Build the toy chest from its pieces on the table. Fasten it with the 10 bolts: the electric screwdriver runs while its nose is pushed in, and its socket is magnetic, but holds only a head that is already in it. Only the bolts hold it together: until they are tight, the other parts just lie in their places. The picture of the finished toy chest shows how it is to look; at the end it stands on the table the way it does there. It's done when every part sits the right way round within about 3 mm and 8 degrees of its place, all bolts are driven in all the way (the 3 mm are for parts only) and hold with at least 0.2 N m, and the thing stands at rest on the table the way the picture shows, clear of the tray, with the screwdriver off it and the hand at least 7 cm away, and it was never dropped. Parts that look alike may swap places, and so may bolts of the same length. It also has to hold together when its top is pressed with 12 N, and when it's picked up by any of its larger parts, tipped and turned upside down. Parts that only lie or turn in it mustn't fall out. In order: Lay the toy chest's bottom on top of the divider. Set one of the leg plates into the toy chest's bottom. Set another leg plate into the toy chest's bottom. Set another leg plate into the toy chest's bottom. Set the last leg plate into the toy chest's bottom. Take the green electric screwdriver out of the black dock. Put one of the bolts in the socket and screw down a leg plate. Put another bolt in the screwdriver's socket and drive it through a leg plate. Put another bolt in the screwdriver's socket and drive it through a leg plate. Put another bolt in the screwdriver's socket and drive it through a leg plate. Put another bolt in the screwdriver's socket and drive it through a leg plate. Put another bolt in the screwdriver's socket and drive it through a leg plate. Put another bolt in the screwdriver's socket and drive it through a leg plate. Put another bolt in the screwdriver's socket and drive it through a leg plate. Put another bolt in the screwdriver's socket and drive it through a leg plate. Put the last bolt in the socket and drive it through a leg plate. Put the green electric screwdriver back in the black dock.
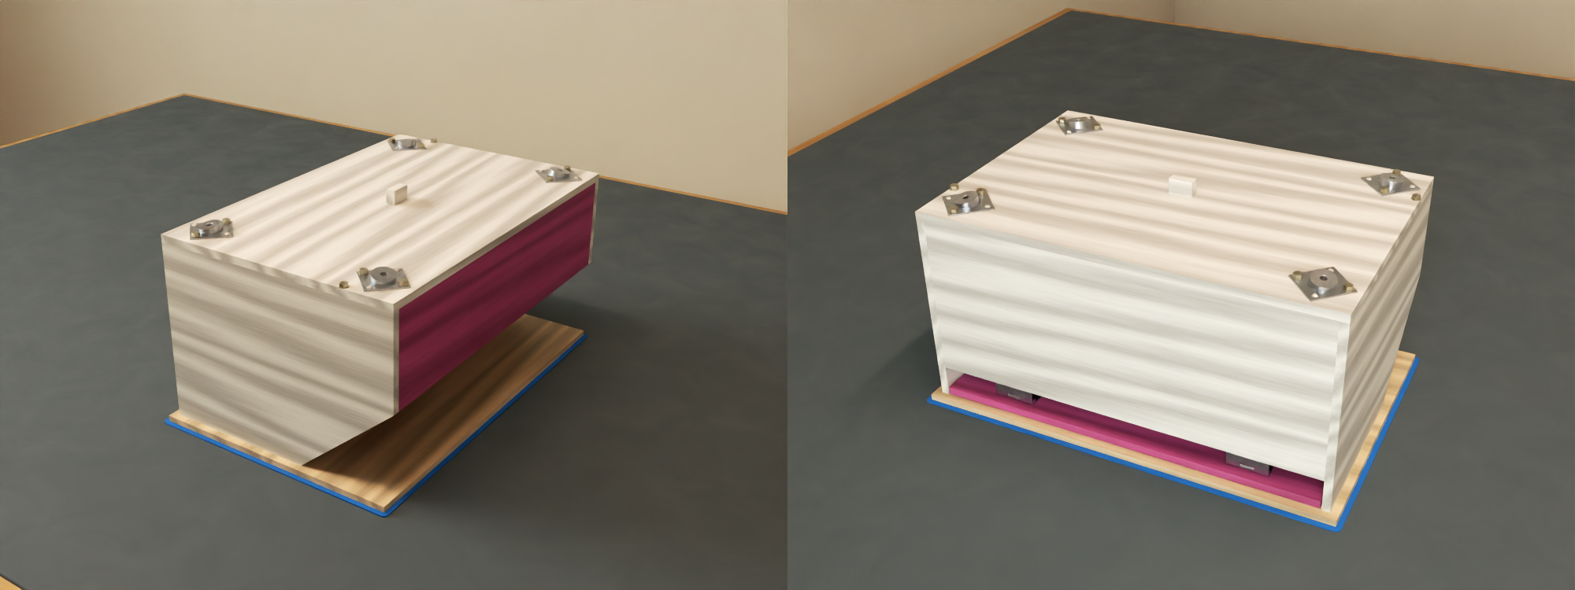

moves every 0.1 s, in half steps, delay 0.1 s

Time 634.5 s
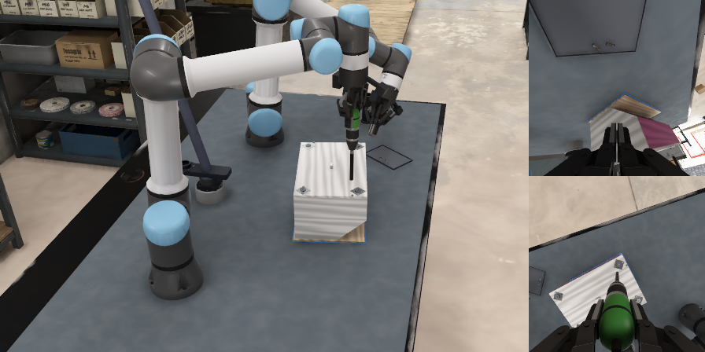C532 R550693626501600500445500417035 L576751712455566440566478428001

R495472579500470500500 L433452417463488559500
R495476584501468502500 L435454418466490560500
R496480586501468502500 L441462421471494551500
R496480586502468499500 L447470428478496539500
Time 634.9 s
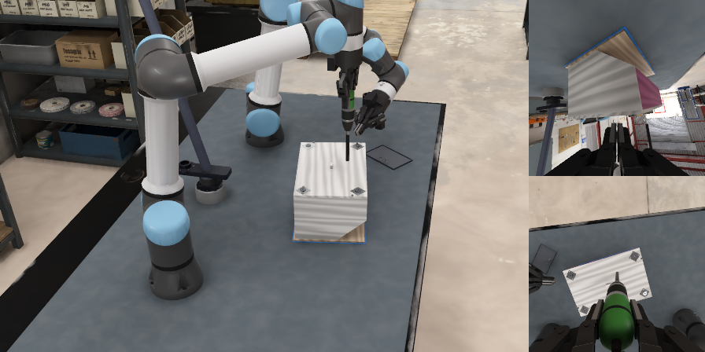C532 R548687644500600499465499406035 L561741694442528424578493438001

R496482586502468499500 L452482440486498526500
R495486584503468501500 L461492454492498515500
R495490579501472502500 L474496468
R495492571500480500500 L484498481
